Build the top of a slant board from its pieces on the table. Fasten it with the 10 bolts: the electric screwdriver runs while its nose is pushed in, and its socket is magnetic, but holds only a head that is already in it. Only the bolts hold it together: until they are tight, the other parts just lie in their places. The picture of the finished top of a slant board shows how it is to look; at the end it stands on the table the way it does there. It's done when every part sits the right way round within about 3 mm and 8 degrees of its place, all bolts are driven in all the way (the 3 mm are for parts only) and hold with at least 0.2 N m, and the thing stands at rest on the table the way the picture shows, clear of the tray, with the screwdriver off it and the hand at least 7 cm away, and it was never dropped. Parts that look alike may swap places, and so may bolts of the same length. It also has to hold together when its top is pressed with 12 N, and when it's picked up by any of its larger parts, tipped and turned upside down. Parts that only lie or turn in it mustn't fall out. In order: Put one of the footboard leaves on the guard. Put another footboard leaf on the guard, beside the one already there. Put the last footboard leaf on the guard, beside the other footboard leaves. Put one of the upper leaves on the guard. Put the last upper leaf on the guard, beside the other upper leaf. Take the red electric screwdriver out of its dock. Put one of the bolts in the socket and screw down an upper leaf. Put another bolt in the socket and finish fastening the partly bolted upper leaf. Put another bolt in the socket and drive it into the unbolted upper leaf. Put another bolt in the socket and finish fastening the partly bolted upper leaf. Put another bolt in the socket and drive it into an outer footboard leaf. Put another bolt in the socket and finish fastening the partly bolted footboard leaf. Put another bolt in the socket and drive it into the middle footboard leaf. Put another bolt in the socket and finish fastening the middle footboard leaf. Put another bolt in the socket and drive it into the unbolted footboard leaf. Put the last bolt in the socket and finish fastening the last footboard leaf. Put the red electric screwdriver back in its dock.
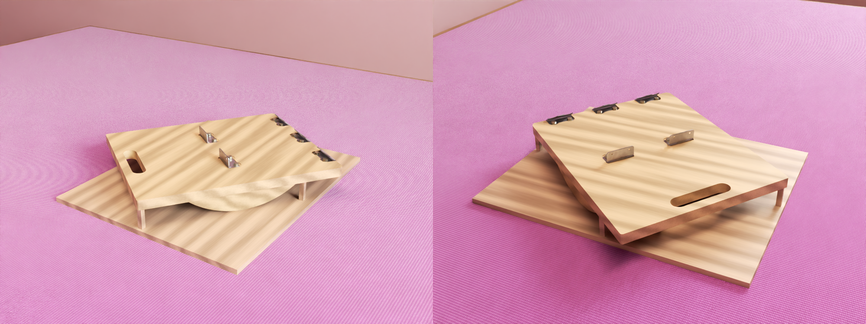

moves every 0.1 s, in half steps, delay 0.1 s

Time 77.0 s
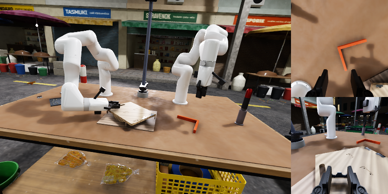C519 R462582444591511540540501408031e401489481 L584554434500600500430500429046e614466533

R500508500
R500504500
R500502500500500500514
R500500500500500500511
hold
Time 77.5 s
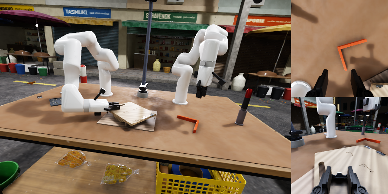C519 R463584444591511540540500408036e401490480 L584554434500600500430500429046e614466533

hold
hold
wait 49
R500500500500500500503
R500496500498500504500
R500494500496500509500
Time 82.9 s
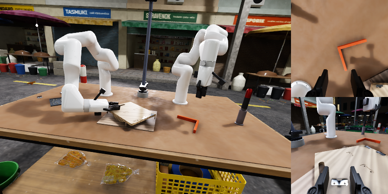C519 R463584444591511540540501408043e401490480 L584554434500600500430500429046e614466533

R502492499491500520500
R504496502486500532500
R505496501480500545500
R504500502476500554500
R503500501473500556500
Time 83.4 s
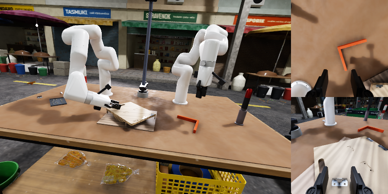C519 R463583444584541536539501408046e408478489 L584554434500600500430500429046e614466533

R504502502474500558500
R504502502473500560500
R504502502473500560500
R503500501473500560500
R503500501473500560500
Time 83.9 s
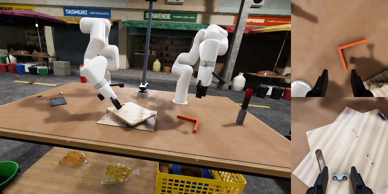C519 R464583444549584521539501408046e420464509 L584554434500600500430500429046e614466533

R503500501474498558500
R503500501475498552500
R503502501479500543500
R503506501486500532500
R500508500492500519500
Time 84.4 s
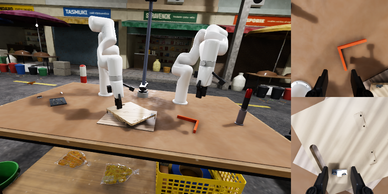C519 R464584445506600502539500408046e424461520 L584554434500600500430500429046e614466533

R502506499495500508500
hold
R498502501501500502474
hold
R500500500500500500500
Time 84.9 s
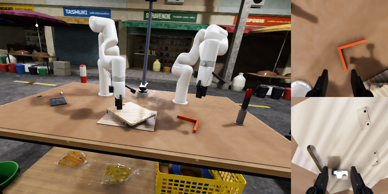C519 R464585445499600500539500408046e425461519 L584554434500600500430500429046e614466533

hold
hold
hold
hold
hold
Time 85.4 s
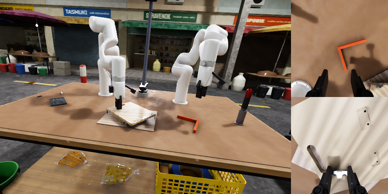C519 R464585445499600500539500408031e425461519 L584554434500600500430500429046e614466533

hold
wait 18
R502494499
R502486499
R508476490499508498500
R515472482499518498500
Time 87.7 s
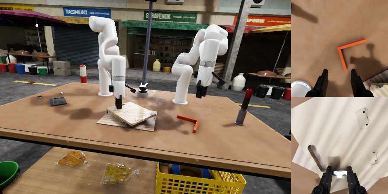C519 R465583444500600500539500408031e425461520 L584554434500600500430500429046e614466533

R529470466501530497500
R539474453501542497500
R548482443500552496500
R555486436499556494500
R554492435500558493500
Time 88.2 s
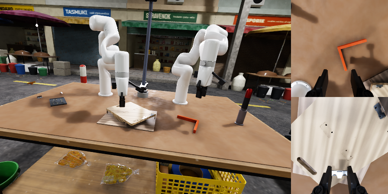C519 R473576434502600499507499400031e427462515 L584554434500600500430500429046e614466533

R553498433500558493500
R554502435500558493500
R556504434500560493500
R548510441500552493500
R542516449501544495500e536536467
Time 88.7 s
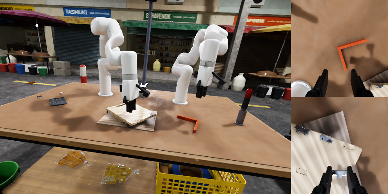C519 R488576416507600497452501412031e435471501 L584554434500600500430500429046e614466533

R533522462501536495500
R523522477500522496500
R511522487499512498500
R504518495
R502508499
